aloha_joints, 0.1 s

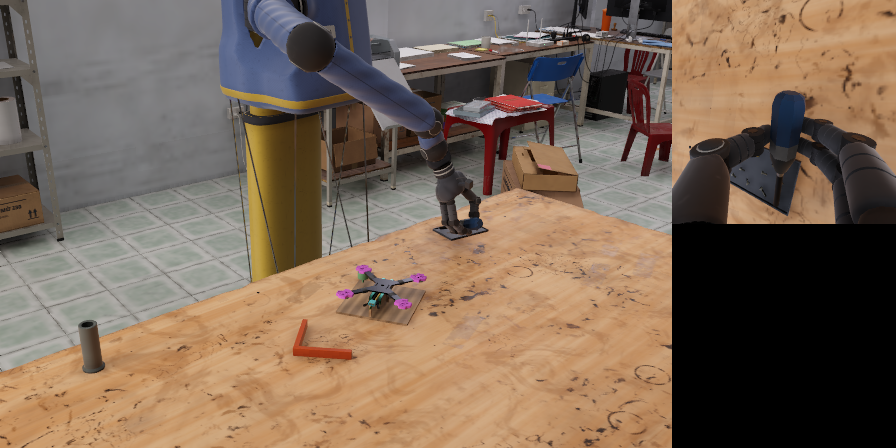R joints 89 31 -124 108 -33 -22 -107, 746 -25 66, 30 32 -90, -5 -94 -35, 24, tips 0 -23 176, 15 23 177, -15 24 178. Torso joints 807. Base. Camera 1926 -1694 893, -67 64 -38, 69 72 0
[1.556, 0.533, -2.158, 1.876, -0.571, -0.385, -1.870, 0.16, 0.000, -0.023, 0.176, 0.015, 0.023, 0.177, -0.015, 0.024, 0.178, 0.807, 0.000, 0.000, 0.000]

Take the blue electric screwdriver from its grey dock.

[1.562, 0.534, -2.155, 1.874, -0.577, -0.374, -1.871, 0.06, 0.000, 0.000, 0.166, 0.015, 0.010, 0.173, -0.015, 0.004, 0.170, 0.807, 0.000, 0.000, 0.000]
